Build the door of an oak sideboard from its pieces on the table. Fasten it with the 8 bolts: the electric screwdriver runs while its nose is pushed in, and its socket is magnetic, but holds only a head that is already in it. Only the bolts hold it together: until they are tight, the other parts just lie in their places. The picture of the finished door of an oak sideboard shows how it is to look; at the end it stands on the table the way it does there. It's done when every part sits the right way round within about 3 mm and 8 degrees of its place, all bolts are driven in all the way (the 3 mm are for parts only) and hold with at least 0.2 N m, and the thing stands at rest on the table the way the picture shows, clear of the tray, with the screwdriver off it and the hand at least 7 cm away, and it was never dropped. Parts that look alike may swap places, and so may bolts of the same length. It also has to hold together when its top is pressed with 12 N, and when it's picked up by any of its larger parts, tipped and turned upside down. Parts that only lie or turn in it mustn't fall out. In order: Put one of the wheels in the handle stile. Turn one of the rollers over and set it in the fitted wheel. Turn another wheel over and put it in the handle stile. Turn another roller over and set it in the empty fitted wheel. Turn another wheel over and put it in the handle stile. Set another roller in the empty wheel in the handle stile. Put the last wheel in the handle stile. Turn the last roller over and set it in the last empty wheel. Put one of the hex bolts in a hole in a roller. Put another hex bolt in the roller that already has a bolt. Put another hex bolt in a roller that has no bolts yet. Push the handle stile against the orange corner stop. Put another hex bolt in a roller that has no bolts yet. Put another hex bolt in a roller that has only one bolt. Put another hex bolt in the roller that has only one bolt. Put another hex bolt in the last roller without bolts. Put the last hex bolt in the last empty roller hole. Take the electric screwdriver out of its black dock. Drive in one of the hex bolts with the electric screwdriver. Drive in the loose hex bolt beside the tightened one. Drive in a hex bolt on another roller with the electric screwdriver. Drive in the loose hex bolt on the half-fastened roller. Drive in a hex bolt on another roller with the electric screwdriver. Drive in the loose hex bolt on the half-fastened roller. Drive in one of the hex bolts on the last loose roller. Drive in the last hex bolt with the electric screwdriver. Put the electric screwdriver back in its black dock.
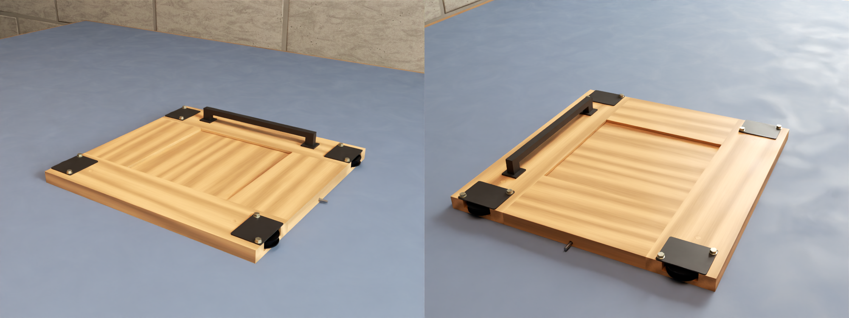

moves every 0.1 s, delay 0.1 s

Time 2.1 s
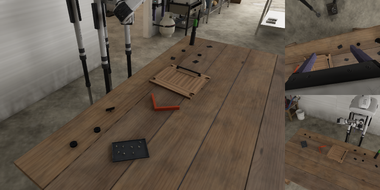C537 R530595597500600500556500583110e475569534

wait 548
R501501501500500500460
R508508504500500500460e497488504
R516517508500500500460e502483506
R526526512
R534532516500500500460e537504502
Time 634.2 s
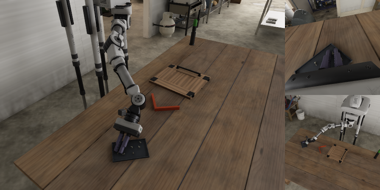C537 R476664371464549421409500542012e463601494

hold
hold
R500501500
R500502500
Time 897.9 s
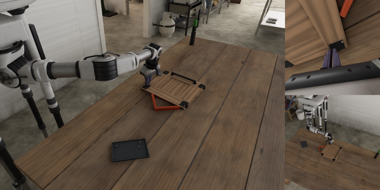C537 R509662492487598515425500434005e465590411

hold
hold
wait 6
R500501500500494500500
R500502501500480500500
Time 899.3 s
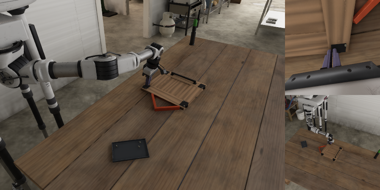C537 R509662493483598508454500411005e466592416

R502503501500463500500
R501502502500463500500
R500502503500463499500
R500501503500463499500
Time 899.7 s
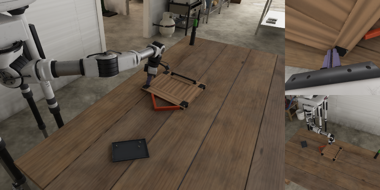C537 R510662494480598498512500401005e465593426

R500501503500464499500
R499501503500464500500
R498501503500463500500
R498501502501463500500
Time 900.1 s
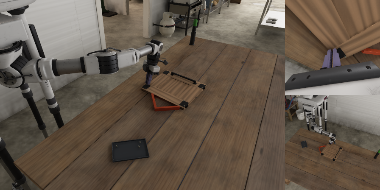C537 R509662494484598488560499420005e464593431

R497502502501464500500
R497502501501464500500
R497502500500463500500
R497502500500463501500
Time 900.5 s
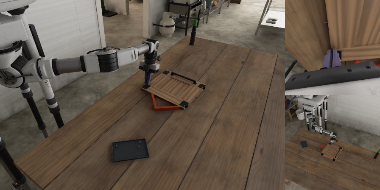C537 R509662495493598482592499460005e464591430

R497502499500463501500
R498502499500464501500
R499502499500464501500
R499501499500464501500
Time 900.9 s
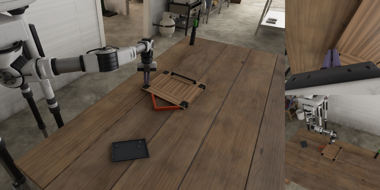C537 R508662495502598481599500511005e465590427

R499502499500463500500
R498502499500463500500
R498502499500463500500
R498502498500464500500
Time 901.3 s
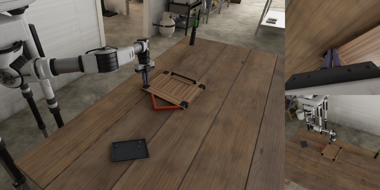C537 R507662495512598484580500560005e465588422

R498502498500464501500
R499502498500464501500
R499502499500463501500
R499502498500463500500
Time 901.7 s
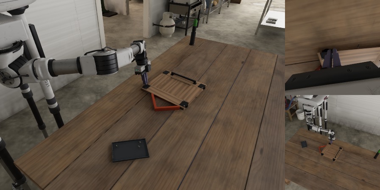C537 R507662494517598491546500589005e465587417

R499502498500463500500
R500502498500464501500
R500502498500464501500
R500502498500463500500
